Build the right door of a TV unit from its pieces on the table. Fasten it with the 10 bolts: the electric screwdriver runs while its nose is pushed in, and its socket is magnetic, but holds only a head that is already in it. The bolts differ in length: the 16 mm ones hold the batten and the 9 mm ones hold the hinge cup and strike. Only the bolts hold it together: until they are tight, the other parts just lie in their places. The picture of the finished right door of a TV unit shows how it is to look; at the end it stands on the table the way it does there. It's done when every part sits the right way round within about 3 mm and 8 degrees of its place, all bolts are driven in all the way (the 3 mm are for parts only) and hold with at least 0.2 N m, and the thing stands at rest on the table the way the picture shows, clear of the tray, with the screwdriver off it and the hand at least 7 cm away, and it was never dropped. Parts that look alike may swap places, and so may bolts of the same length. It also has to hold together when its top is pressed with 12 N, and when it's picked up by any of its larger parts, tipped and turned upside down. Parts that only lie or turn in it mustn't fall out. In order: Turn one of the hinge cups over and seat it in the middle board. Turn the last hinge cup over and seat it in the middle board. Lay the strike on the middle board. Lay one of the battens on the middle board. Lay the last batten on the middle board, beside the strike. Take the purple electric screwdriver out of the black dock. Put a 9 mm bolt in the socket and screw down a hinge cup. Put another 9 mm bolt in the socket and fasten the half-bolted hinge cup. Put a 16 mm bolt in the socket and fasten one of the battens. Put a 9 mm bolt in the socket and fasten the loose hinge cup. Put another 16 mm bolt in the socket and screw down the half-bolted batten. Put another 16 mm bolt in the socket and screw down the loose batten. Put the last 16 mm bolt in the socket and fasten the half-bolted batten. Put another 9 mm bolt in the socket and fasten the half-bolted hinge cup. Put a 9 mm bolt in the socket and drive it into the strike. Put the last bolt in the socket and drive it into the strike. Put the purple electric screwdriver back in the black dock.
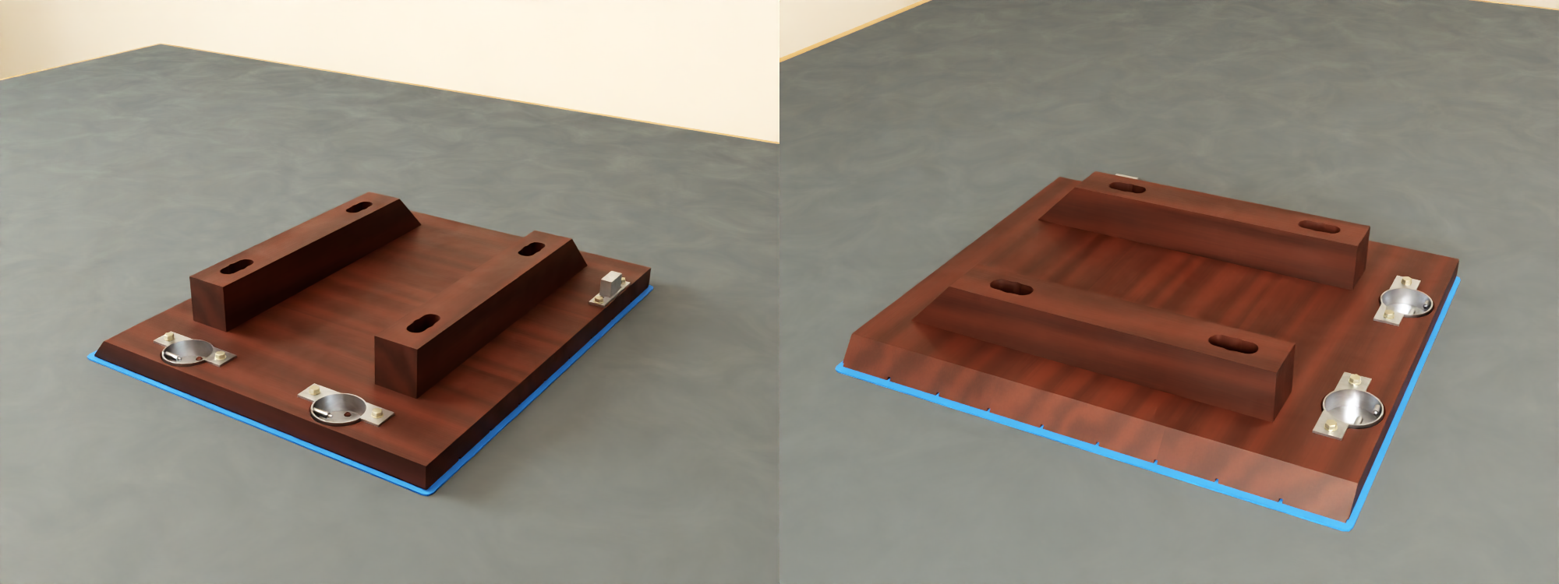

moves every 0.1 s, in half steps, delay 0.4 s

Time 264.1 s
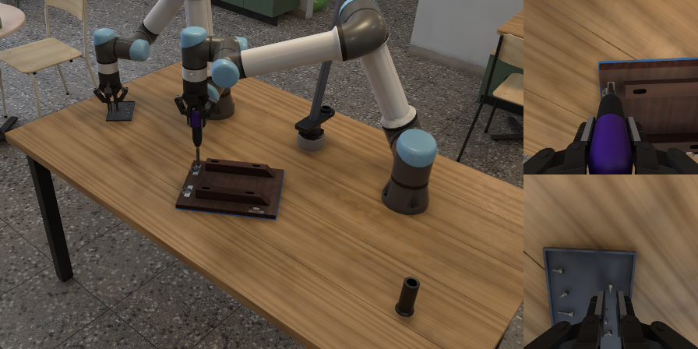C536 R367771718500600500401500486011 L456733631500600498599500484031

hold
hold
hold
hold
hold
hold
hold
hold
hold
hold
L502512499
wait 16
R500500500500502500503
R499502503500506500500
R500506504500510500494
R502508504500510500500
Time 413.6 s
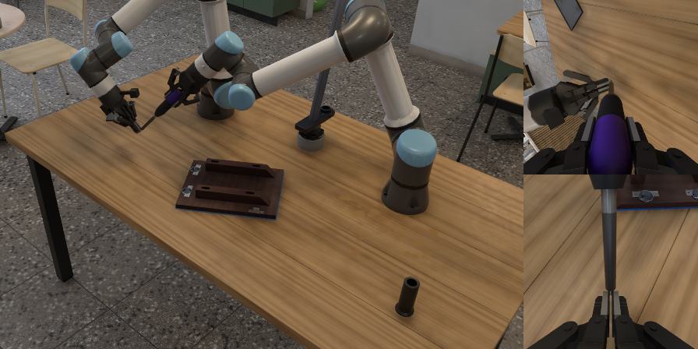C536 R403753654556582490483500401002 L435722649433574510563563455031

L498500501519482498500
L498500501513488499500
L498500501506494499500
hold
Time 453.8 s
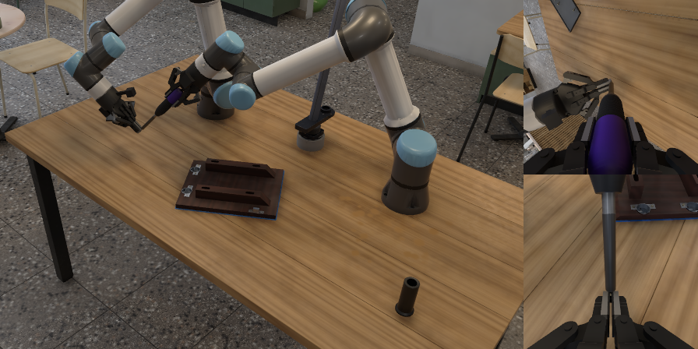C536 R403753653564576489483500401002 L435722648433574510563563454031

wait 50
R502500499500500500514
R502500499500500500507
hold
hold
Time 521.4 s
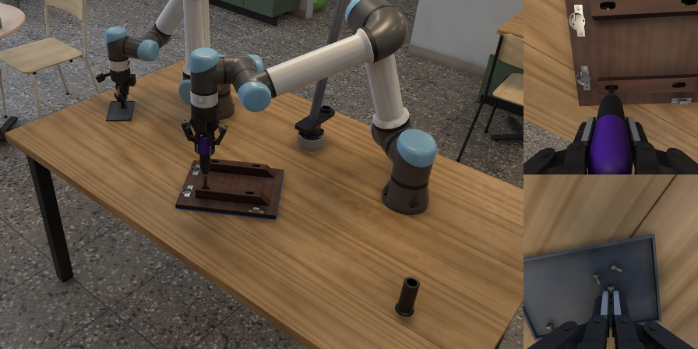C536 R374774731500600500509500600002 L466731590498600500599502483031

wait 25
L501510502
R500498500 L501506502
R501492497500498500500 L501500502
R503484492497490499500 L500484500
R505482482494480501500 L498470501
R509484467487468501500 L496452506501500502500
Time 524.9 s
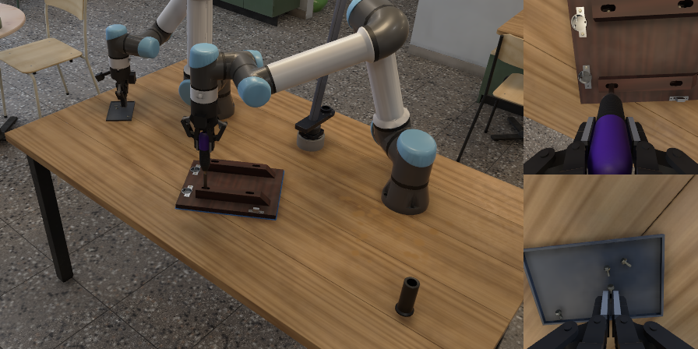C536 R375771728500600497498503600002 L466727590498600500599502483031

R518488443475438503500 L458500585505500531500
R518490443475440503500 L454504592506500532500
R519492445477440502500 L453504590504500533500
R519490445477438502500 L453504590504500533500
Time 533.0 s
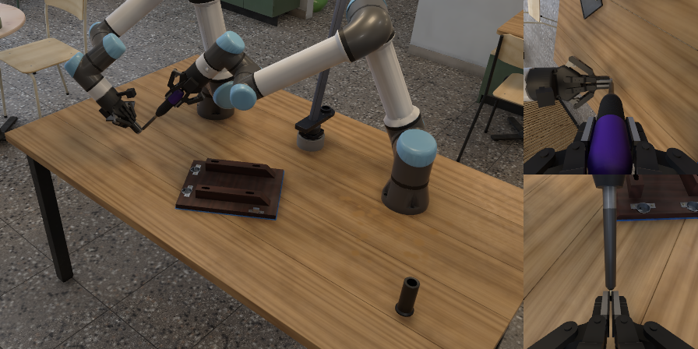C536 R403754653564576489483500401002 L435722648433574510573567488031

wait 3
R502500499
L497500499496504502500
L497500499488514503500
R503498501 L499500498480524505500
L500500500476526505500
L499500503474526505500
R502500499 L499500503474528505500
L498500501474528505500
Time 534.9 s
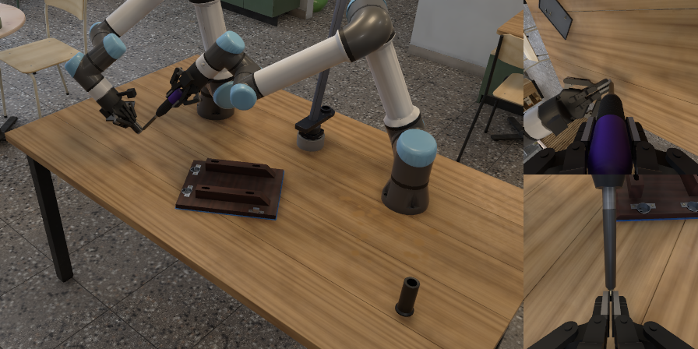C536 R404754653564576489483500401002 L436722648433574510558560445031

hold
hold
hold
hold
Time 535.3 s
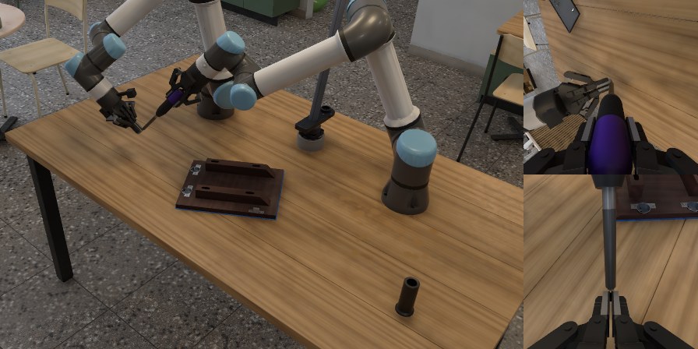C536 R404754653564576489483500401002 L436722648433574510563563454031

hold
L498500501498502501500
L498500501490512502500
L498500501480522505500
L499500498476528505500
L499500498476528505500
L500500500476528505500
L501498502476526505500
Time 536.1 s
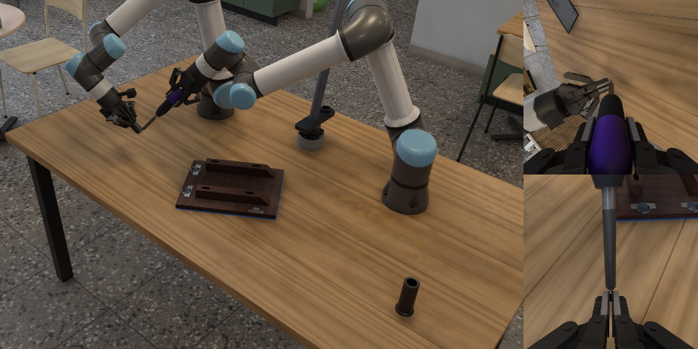C536 R404754653564576489483500401002 L435722648434574510561561450031

L501498502474526505500
L498498501480522505500
L498498501498502501500
L500498500515484500500
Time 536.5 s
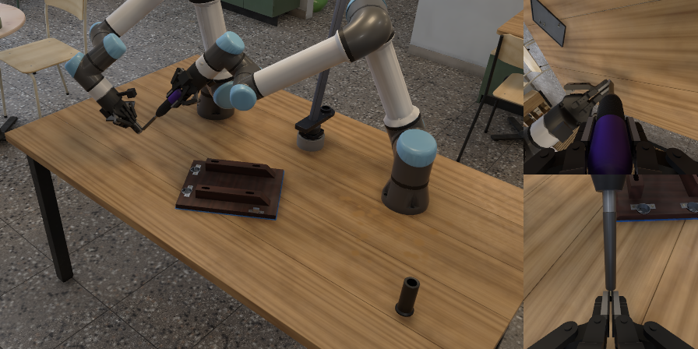C536 R404754653564576489483500401002 L435722648433574510549554431031

L500500500517480499500
L500500500515484500500
hold
L500498500503498501500
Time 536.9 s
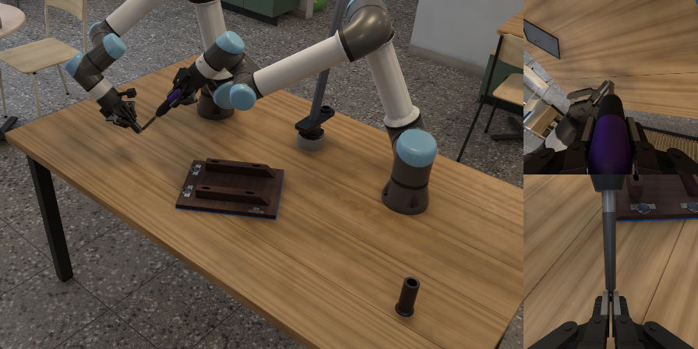C536 R404754653564576489483500401002 L435722648434574510536544418031

hold
hold
hold
hold
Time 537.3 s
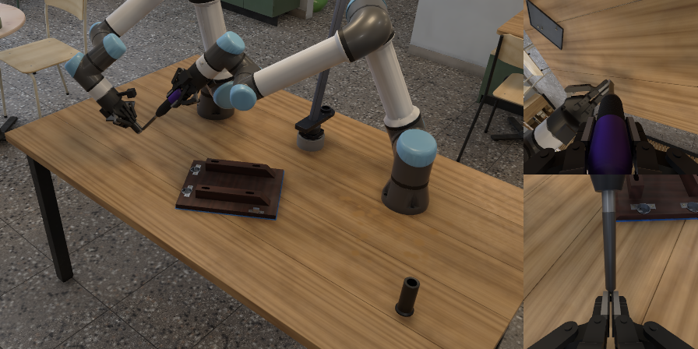C536 R404754653564576489483500401002 L435722648433574510545551427031

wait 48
R500500500500500500507
hold
hold
hold
hold
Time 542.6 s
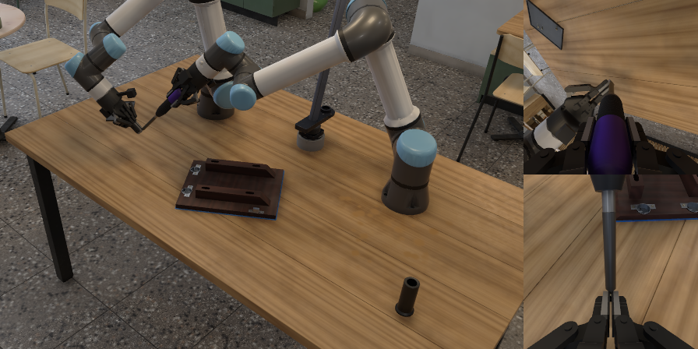C536 R404754653565576489483500401002 L435722648433574510546551427031

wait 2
R498504501
R494506501
R487508501 L502498499
R480510505501502502500 L506494499
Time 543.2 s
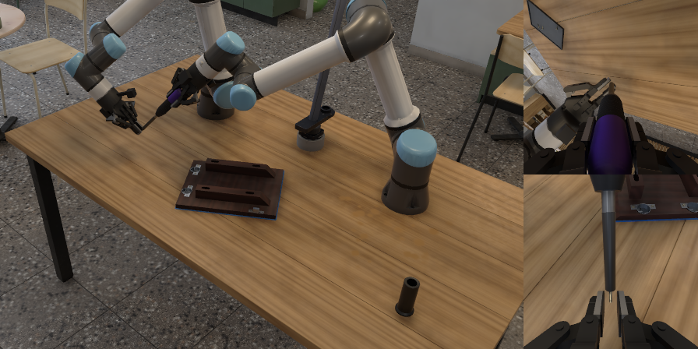C536 R404754653565576489483500401013 L435722648433574510545551427031

R473508517505510502500 L515488493499498498500
R468502530508520503500 L525482487500496496500
R467502548513532505500 L542478472503492492500
R466504566519546507503 L559480455504486485500
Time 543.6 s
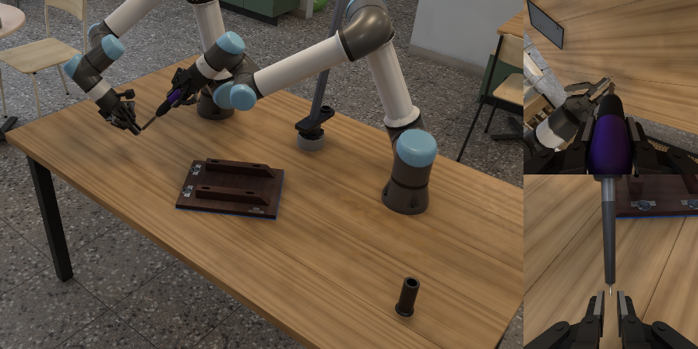C536 R402755654564576489483500401013 L436722648433574510545551427031

R467508577524556509503 L567482439504482480500
R469514580525560511494 L568488427504478476500
R468518583525560511500 L569488424505476473500
R467518586527560510500 L571486424505476473500
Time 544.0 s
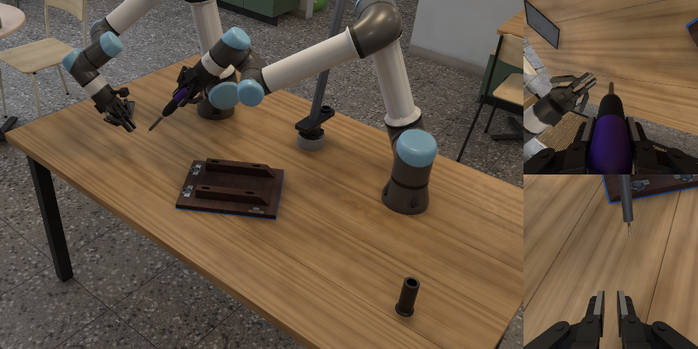C536 R395756662560578483464507407014 L443719644436577508551550430031

R466516588527562512500 L577486423505476473500
R466514588527562512500 L579490422505476472500
R466512588527562510500 L581488421505476472500
R469514587527560510503 L578484420505476473500
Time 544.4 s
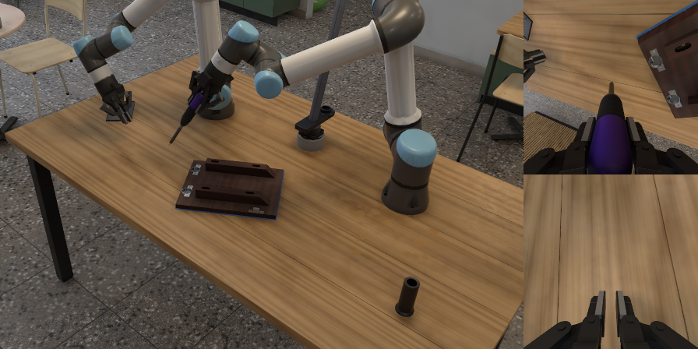C536 R388759680545585473427518434011 L457716628450586502569542441031

R468514585527560512500 L574484422505476473500
R466516584529562511497 L576486421505476472500
R465516582528560509500 L576486426504478474500
R466518584527560510500 L573486429504478474500
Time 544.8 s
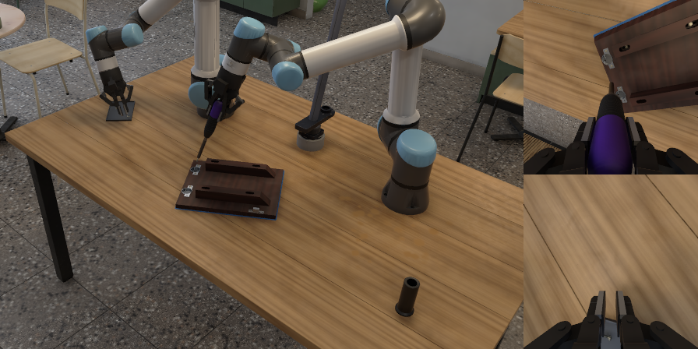C536 R381762699526593474405521478011 L474714611467595499585529456031

R469516582527558510500 L564498438504480476500
R471512577525554511500 L548512452502484481500
R475510560521542508500 L532526470501490488500
R482508543516530506500 L517536485501496493500
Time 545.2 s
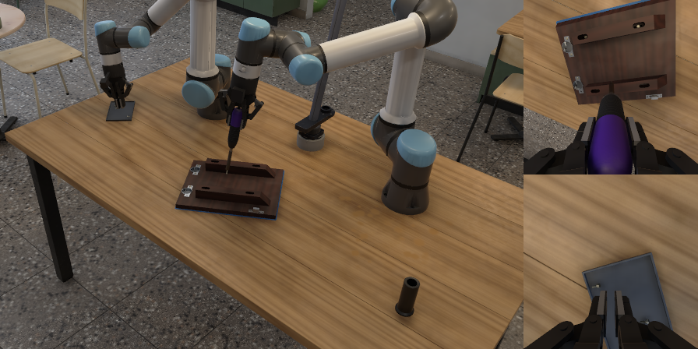C536 R375765715512598483403516521008 L489711597484599498594515471031

R489504525509518505500 L506534495
L503524501
R499500503 L501512502
hold
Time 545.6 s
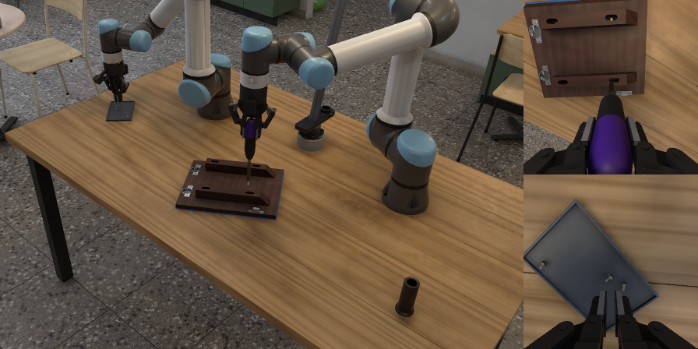C536 R369768732501600498420503560008 L500715586497600500598503483031

hold
L500498500
hold
hold
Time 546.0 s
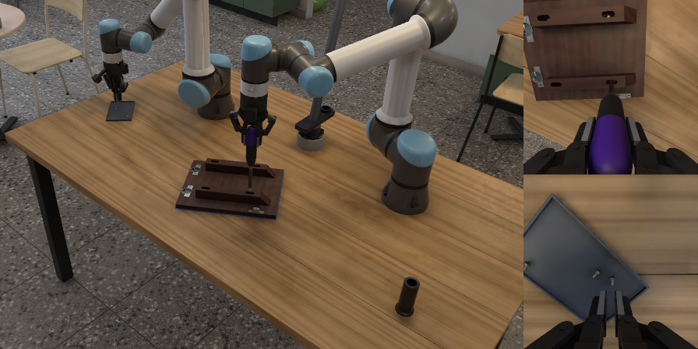C536 R368768735500600500424500565008 L500720586498600500599502483031

hold
hold
hold
hold
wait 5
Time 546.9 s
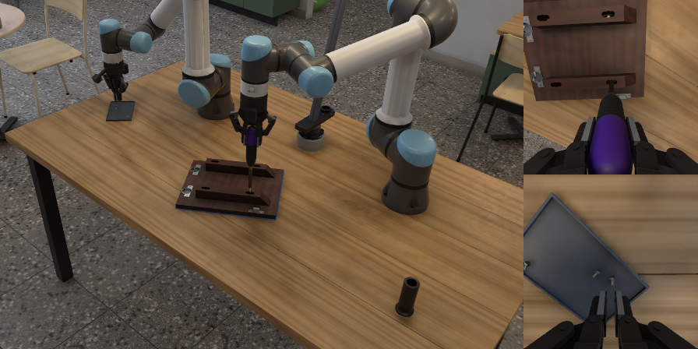C536 R368768735500600500424500564008 L500720586498600500599502483031

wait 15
L499504498
L499510498
L500512500
L500510500
L500508500
L500506500
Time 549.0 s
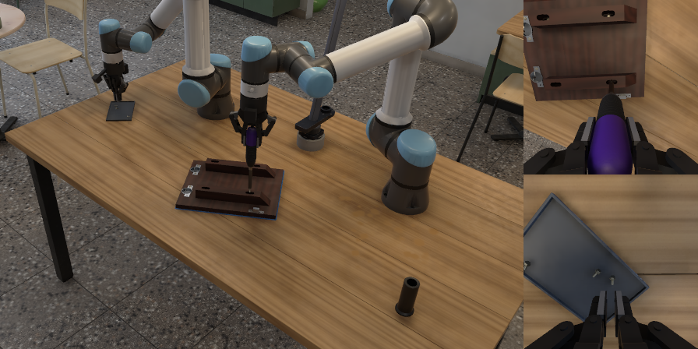C536 R368768735500600500424500564008 L500721585498600500599502483031

L500504500
L500502500
L500502500
L500504500
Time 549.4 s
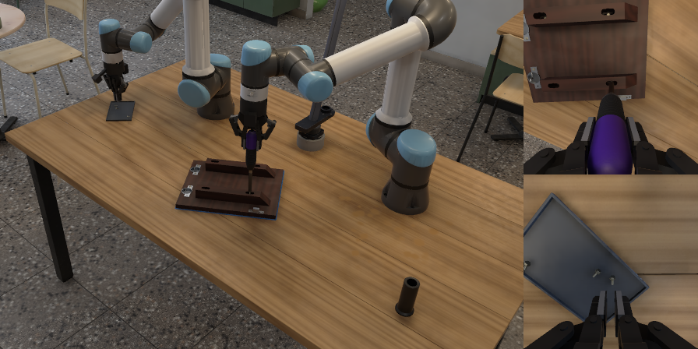C536 R368768735500600500424500564008 L500723585498600500599502483031

L500504500
L500504500
L500504500
L500504500
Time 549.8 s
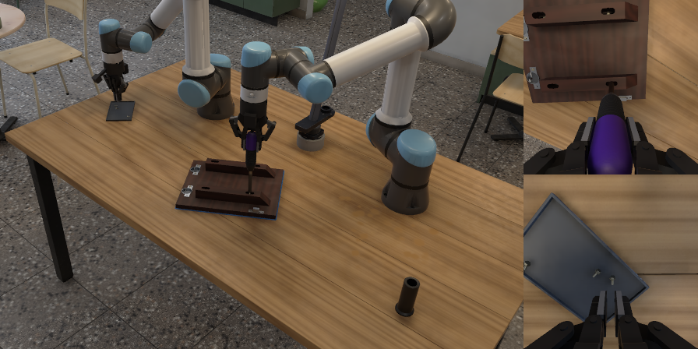C536 R368768735500600500424500564008 L500724585498600500599502483031

L500504500
L500504500
L500504500
L500502500
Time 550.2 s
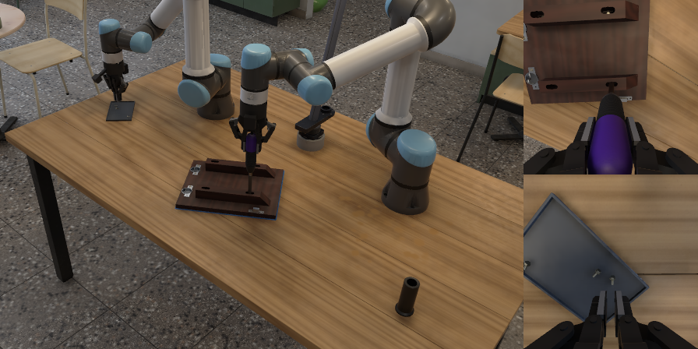C536 R368768735500600500424500564008 L500725585498600500599502483031

L500502500
L500502500
L500504500
L500504500
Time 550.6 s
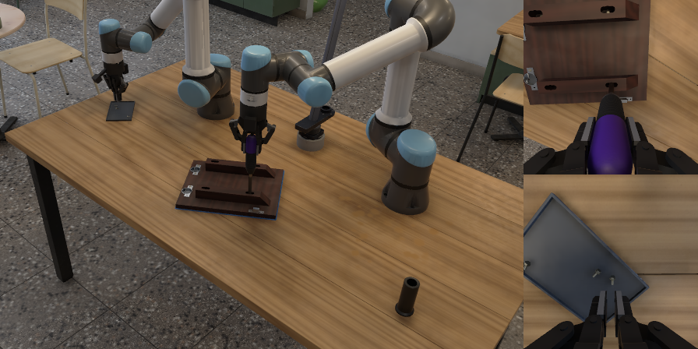C536 R368768735500600500424500564008 L500726585498600500599502483031

L500504500
L500504500
L500504500
L500502500
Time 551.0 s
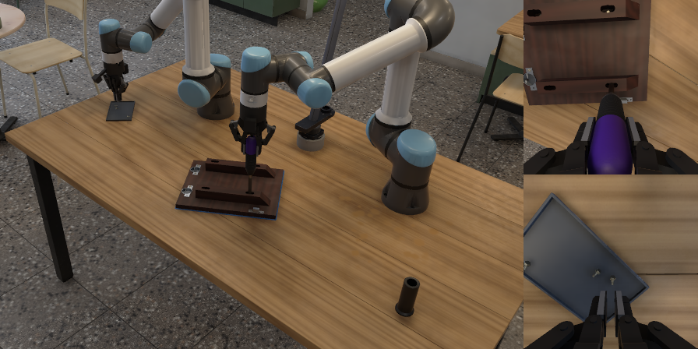C536 R368768735500600500424500564008 L500728585498600500599502483031

L500502500
L500502500
hold
hold
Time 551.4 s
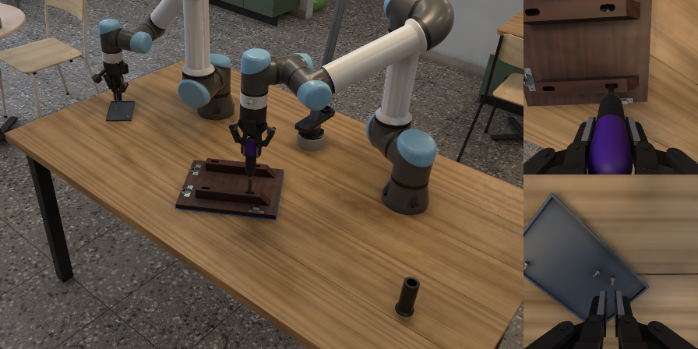C536 R368768735500600500424500564008 L500729585498600500599502483031

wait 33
L500504500
L500506500
L500506500
L500508500
L500508500
hold
hold
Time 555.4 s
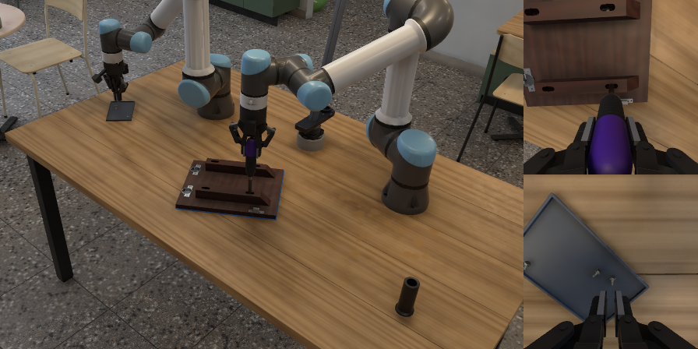C536 R368768735500600500424500564008 L500729585498600500599502483031

L500506500
hold
hold
L500506500
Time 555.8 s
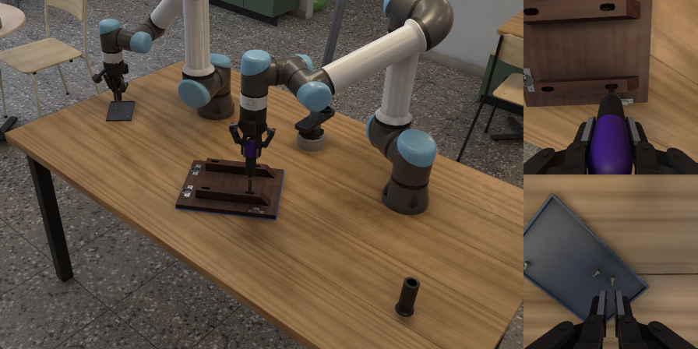C536 R368768735500600500424500564008 L500730585498600500599502483031

R499504498 L500508500
R497510499502498499500 L500510500
R498516501502496499500
R498518501500496500500
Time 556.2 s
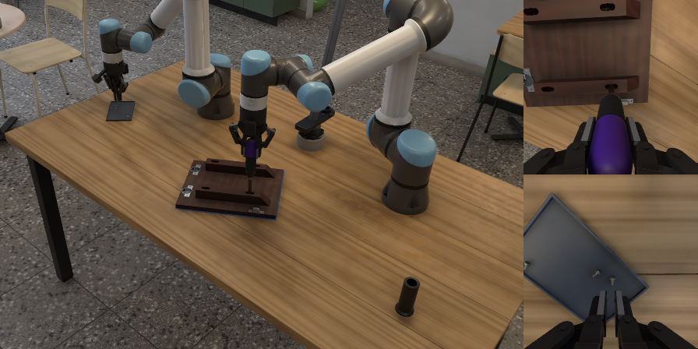C536 R368768735500600500424500564008 L500730585498600500599502483031

R498518501 L500508500
R499514503
R499508503 L500510500
R500506500
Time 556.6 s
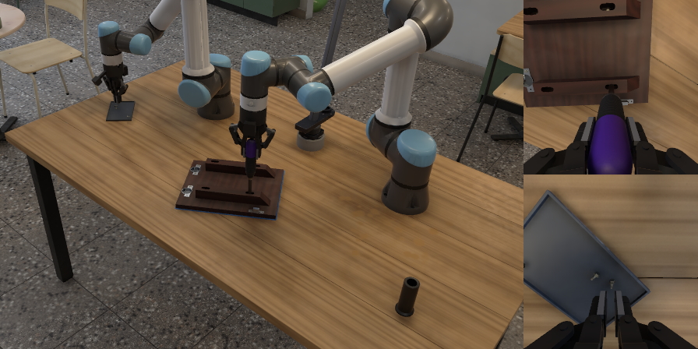C536 R367771735500600501422500563008 L500730585498600500599502483031

R501506497
R500506500
R500504500
R500502500
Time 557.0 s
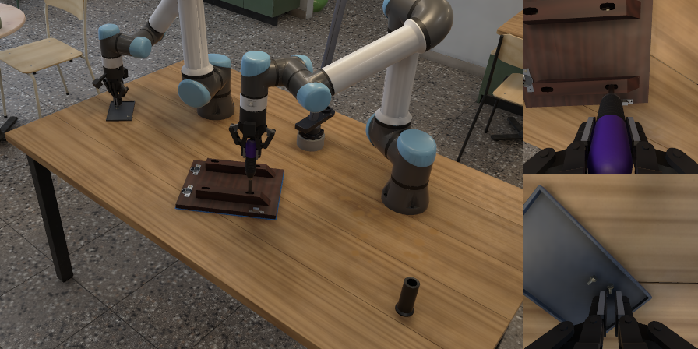C536 R367774735500600500422500563008 L500730585499600500599501483031

R500502500500500500495
hold
hold
L500508500
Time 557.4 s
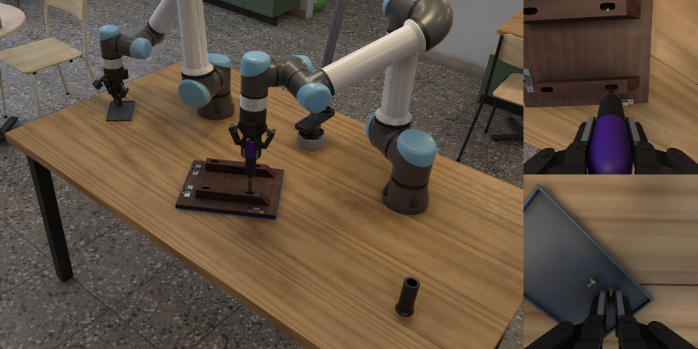C536 R367774735500600500422500563008 L500730585499600500599501483031

L500510500
hold
hold
hold
